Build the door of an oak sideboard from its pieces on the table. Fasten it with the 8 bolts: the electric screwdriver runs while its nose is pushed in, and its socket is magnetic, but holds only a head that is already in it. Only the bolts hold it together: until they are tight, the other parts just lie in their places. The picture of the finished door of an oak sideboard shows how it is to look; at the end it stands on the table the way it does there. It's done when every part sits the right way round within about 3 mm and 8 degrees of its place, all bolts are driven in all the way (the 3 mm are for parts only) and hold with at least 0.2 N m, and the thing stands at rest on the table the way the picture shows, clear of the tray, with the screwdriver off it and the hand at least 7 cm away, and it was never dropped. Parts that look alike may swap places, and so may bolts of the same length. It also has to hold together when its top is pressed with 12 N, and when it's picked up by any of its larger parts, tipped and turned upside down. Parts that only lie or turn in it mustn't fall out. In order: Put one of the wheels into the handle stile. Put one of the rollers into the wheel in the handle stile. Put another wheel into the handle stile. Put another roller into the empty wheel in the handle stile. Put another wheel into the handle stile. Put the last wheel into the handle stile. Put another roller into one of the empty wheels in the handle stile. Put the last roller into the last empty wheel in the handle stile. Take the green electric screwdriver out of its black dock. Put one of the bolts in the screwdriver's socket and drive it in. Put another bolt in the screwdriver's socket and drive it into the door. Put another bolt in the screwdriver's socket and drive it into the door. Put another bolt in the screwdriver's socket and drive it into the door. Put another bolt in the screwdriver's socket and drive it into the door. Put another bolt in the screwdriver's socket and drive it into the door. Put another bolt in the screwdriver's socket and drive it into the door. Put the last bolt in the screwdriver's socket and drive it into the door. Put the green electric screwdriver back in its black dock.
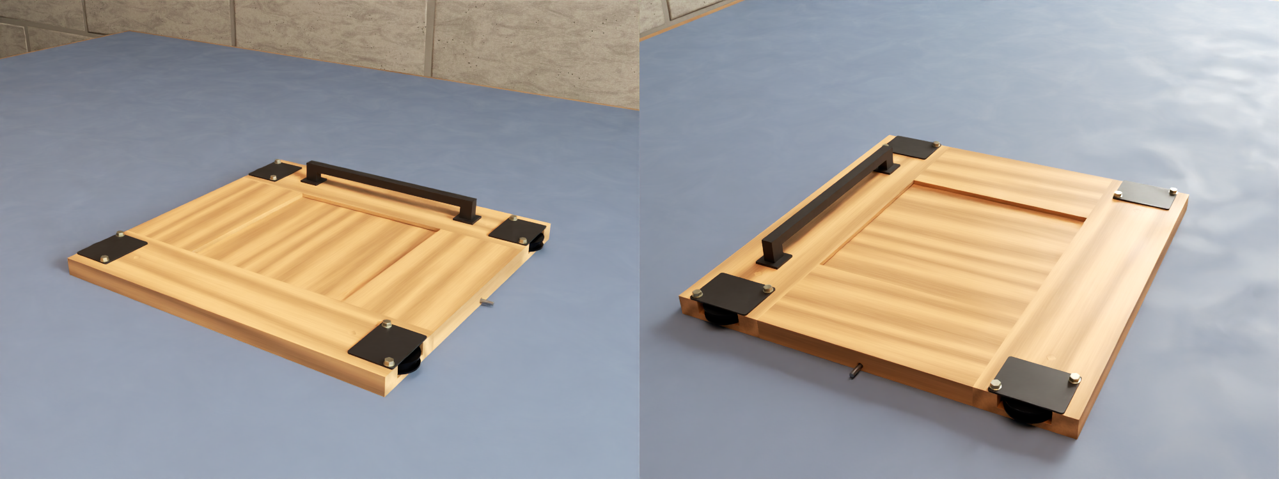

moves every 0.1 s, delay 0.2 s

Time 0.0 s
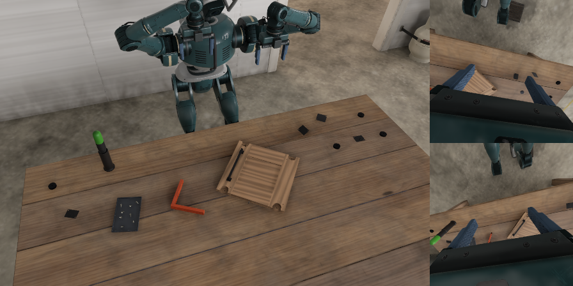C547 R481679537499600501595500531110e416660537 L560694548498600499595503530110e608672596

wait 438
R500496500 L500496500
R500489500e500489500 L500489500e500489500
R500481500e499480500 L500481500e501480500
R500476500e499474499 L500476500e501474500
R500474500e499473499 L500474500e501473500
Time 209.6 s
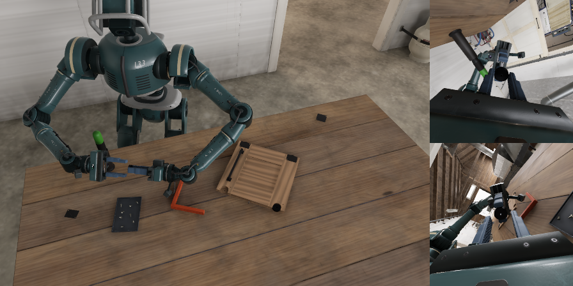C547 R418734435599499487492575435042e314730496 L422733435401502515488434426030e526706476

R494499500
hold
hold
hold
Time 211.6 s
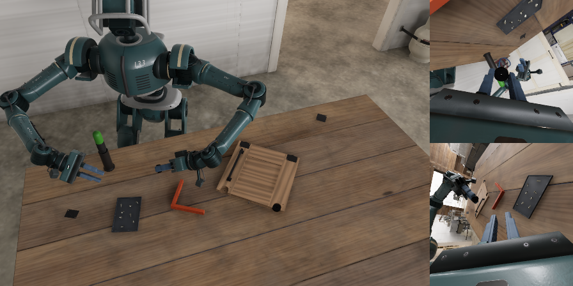C547 R396737426586550489454566440018e303702490 L453735436416552513454441434030e539688490

R478512487503499519500 L536512500496502482500
R478513487503500519500 L537512500496501482500e504492509
R479513488502500519500 L537513500497502482500
R479514488502500519500 L536514501497502482500
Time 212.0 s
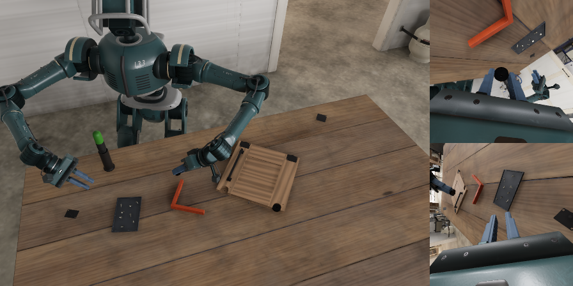C547 R386742420569572492438553442018e307693485 L469741436433574511437452439030e542685495

R480514489502500518500 L536515502497502481500
R480512489502500518500 L537515502496502481500
R480512489502500519500 L537516502497502482500
R481514488502500519500 L535517501497502482500
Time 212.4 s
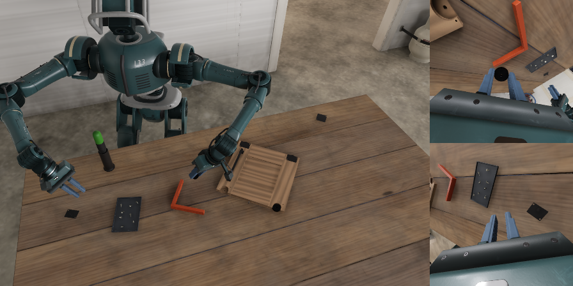C547 R379748415549587494427537443018e311688481 L484747436454588509425467442030e543684497

R482516489502500519500 L534518501497502481500
R483518490502500519500 L532520502497502481500
R485517492502500517500 L528520501497502483500
R488515493502500515500 L523518500498501486500
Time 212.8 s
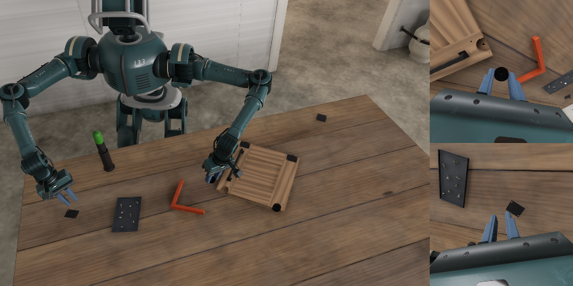C547 R370754410523597497419517444018e320685475 L499755437480598505417486446030e544685500

R491512494502500511500 L515514500499501489500
R495508496501500507500 L509510500499501492500
R497504498500500504500 L504505500
R499501500 L501502500
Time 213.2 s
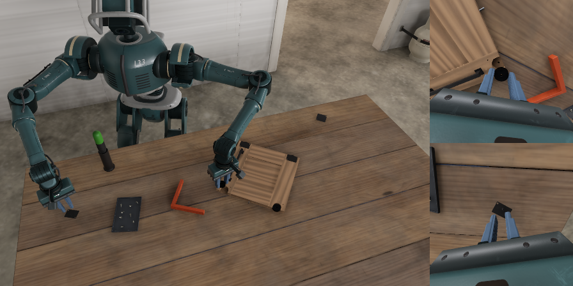C547 R366760407503600500417503444018e329685470 L508762437500600503415501448030e544685499

hold
hold
hold
hold
hold
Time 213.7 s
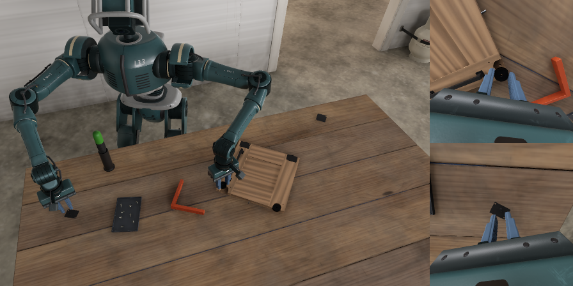C547 R365761407501600500417500444018e331686470 L509763437502600502415503448030e544686499

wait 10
L500501499
L500503497
L500505495
L501507492
L501508491
L500509493
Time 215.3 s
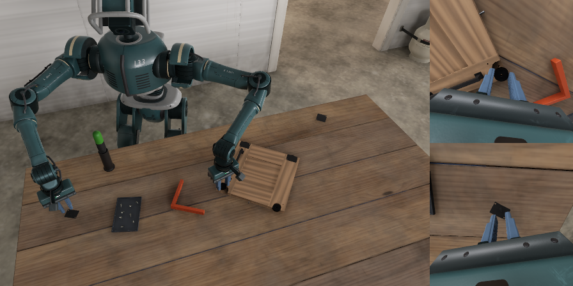C547 R365761407501600500417500444018e331686470 L509764436502600502415503448030e543686498

L500507497
L501505501
L502504504
L503503505
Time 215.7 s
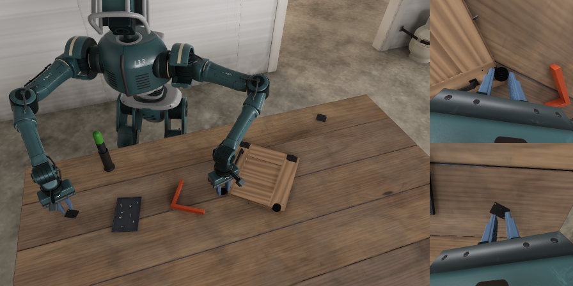C547 R365761407501600500417500444018e331686470 L509768433502600502415503448030e542686495

L503501506
L503500506
L502500505
hold
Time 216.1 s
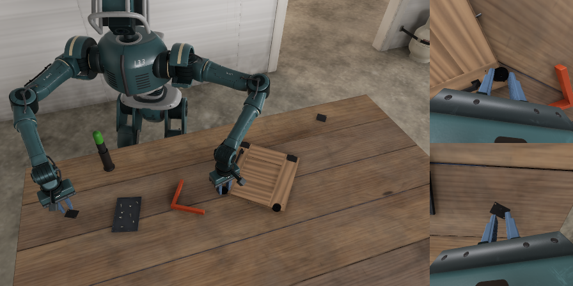C547 R365761407501600500417500444018e331686470 L510769435502600502415503448030e543687496

L501500501
hold
hold
hold
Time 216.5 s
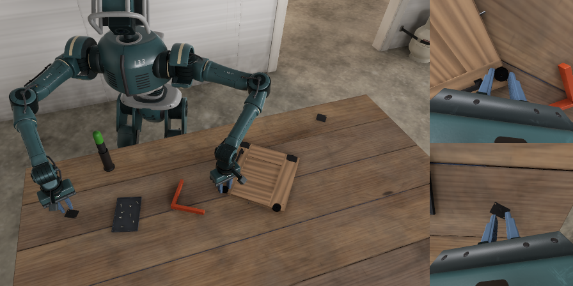C547 R365761407501600500417500444018e331686470 L511769436502600502415503448030e543687498

hold
L500500500500500500514
L500500500500500500508
hold
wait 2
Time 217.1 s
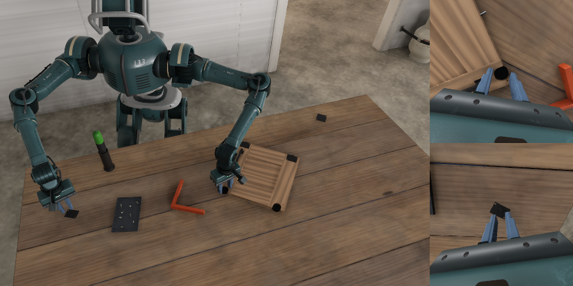C547 R365761407501600500417500444018e331686470 L511769436502600502415503448038e543687498

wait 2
L500498500
L500493500
L500486500
L500479500
L500479500
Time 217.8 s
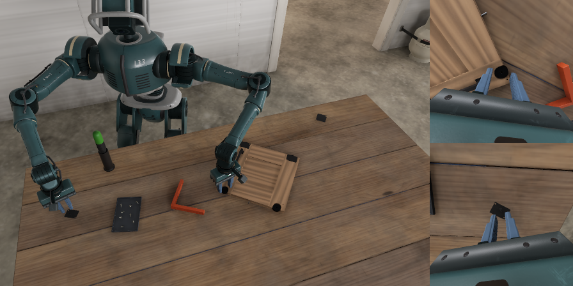C547 R365761407501600500417500444018e331686470 L511767437502600502415503448038e543687498

L500484500
L500491500
hold
hold
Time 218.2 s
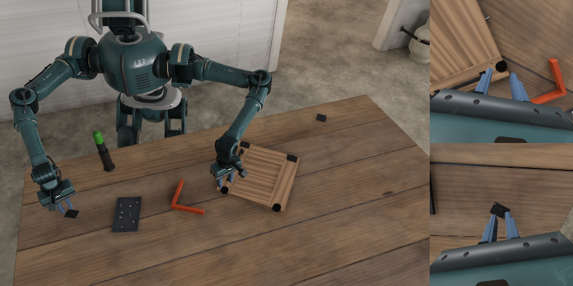C547 R365761407501600500417500444018e331686470 L511759436502600502415503448038e544685500

L500500500
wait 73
R500502500
R500506500
R501511501
R501516500
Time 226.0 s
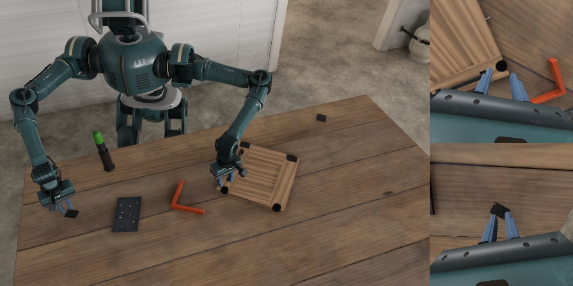C547 R365762407501600500417500444018e331686470 L511759437502600502415503448038e544685501

R501517500
R500514500
R500509501
R500506501
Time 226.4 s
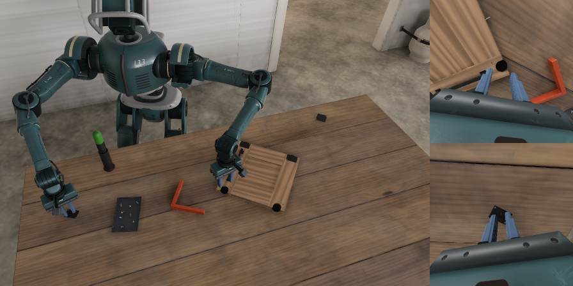C547 R366768407501600500417501444018e332689469 L511759437502600502415503448038e544685501

hold
hold
R500500500500500500482
hold
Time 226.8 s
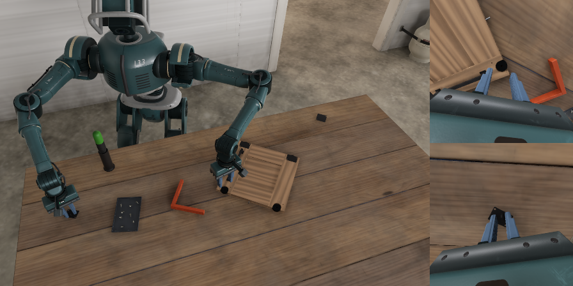C547 R366770408501600500417500444018e332691469 L511759437502600502415503448038e544685501

hold
hold
hold
hold
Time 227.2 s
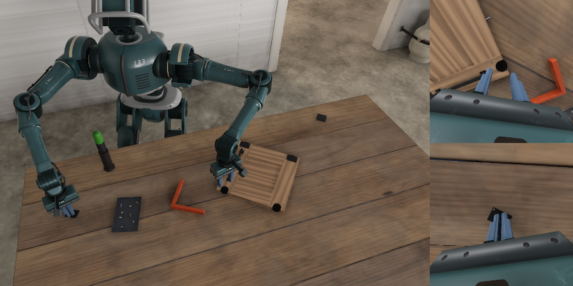C547 R366770408501600500417500444004e332691469 L511759437502600502415503448038e544685501

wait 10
L500500500500500500520
R500498500 L499498500500500501500
R500496500 L496495499500501503500
R501491500500501498500 L492492499501501506500
R503486501500501496500 L487488499501502510500
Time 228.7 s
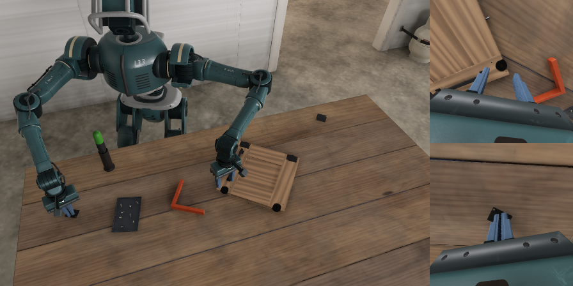C547 R366770408501600500417500444004e332691469 L511758437501600502415502448056e544685501

R506483503499501493500 L481485498501503513500
R509482505499502489500 L476483498501503515500
R513482508499503486500 L472484498501503517500
R516482510499504484500 L470487498502503518500
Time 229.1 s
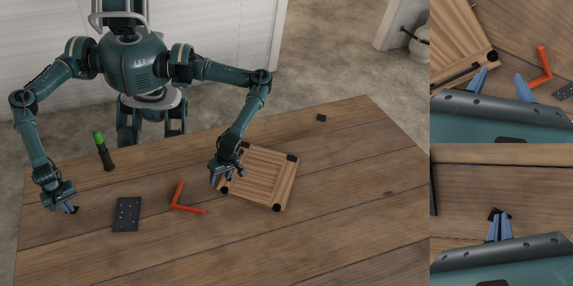C547 R368764409509600499417507445004e329688471 L504753436484599504414488451058e544685501

R518483512499504483500 L470489499502503517500
R520484513499504483500 L470490499501503517500
R521486513499503483500 L470491499500503518500
R522487512500503482500 L469492500500503518500e498499495
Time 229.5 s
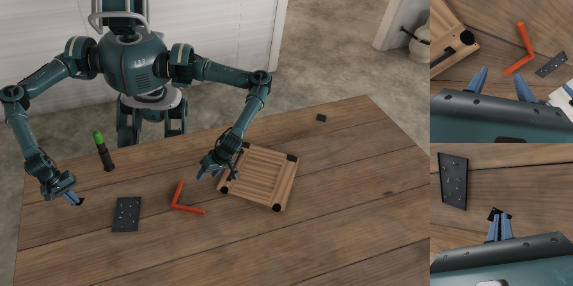C547 R376755414535594495418528450004e317688477 L489746435457590508418464455058e544685499

R523488512500503482500 L469492500500503517500
R522488511500503483500 L470492501500503517500
R521490512500503483500 L470493500500503518500
R522490512500503482500 L468493500499502518500
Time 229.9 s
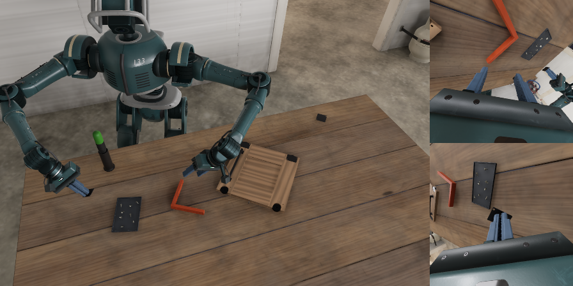C547 R384750419555583493425546454004e311690481 L477743435437577510427446458058e543685497

R523490512501503483500 L468493500499502517500
R524489512501502483500 L468493501500502517500
R525489512501502482500 L468494500500502518500
R524490512501502482500 L468494498499501518500
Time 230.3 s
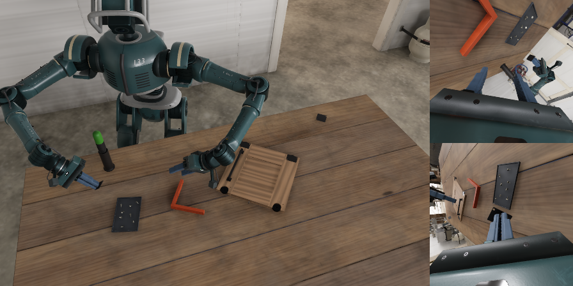C547 R394745424575566491437565457004e307696485 L463739435419558512442428461058e541688494

R524490512501502482500 L468494498499501518500e491510486
R523489511501502483500 L468493498499501517500
R524490511501502483500 L468493499498501517500
R526491512501501482500 L468495500498500518500
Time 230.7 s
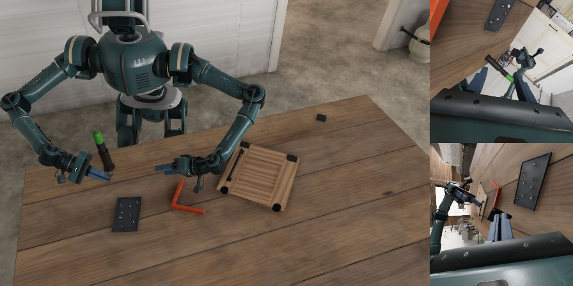C547 R404740429589544489456580460004e306706489 L449737435407534514463415463058e538693488

R525492511501501482500 L472498500499500516500
R525492509502501483500 L476499500499500513500
R523493506502501484500 L482499501500500510500
R519495504501501486500 L489500501500500507500
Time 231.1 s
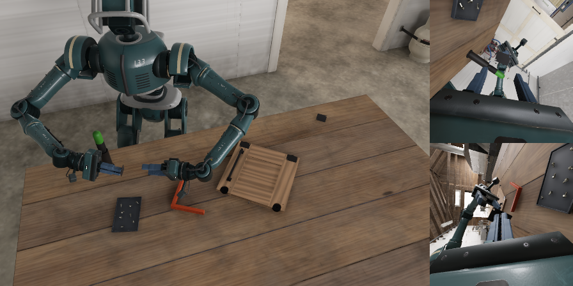C547 R415736434597519488478590463004e309718492 L435734435402510514485407465058e532701482

R514497503501500490500 L495500500
R510499502500500494500 L498500500500500501500
R506500501500500497500
L500500501
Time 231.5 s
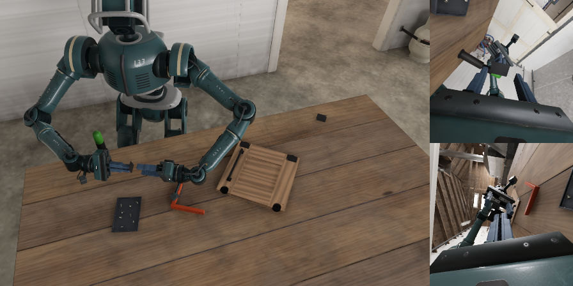C547 R422734436599501487494593465004e315729495 L431734435401502514493406466058e529705480

hold
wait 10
L499500500
L497500501
L493501502
